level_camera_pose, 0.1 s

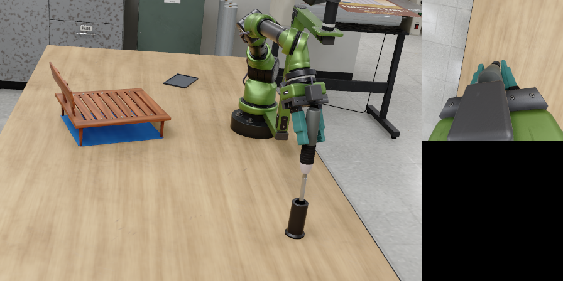R 273 498 1200, 23 86 -45, -88 -1 -48, 36. Camera 748, 4 40 92, 100 -10 0
R568624550523586455412499452036

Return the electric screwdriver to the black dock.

R569631549523587457412499452027
